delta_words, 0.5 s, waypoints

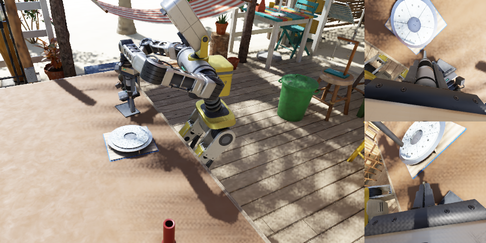R -245 816 1321, 28 66 -70, -93 38 -2, 2. L -235 628 1223, 0 100 0, -81 0 58, 33. Base. Camera 873, 2 55 83, 100 -4 0

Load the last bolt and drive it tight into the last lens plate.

R left 1 up 19 near 43 tipnear 35 ccw 13 tipleft 10 close 1 L down 1 away 9 tipaway 0 close 10 B500500500
